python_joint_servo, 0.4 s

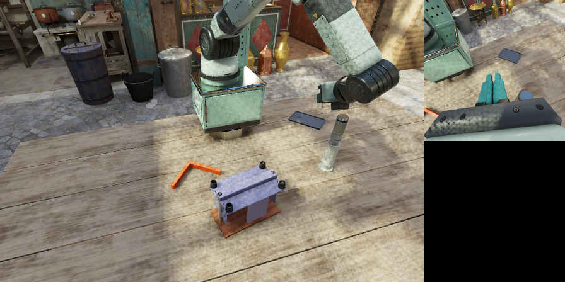R joints -10 45 16 93 21 87 31, 318 206 270, -79 20 -58, 25 97 0, 6. Camera 873 -291 618, -77 20 -60, 27 96 -3
arm.servo_j([-0.176, 0.794, 0.283, 1.628, 0.363, 1.520, 0.538])
arm.gripper.move(0.006)

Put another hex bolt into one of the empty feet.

arm.servo_j([-0.014, 0.815, 0.241, 1.630, 0.499, 1.560, 0.551])
arm.gripper.move(0.000)
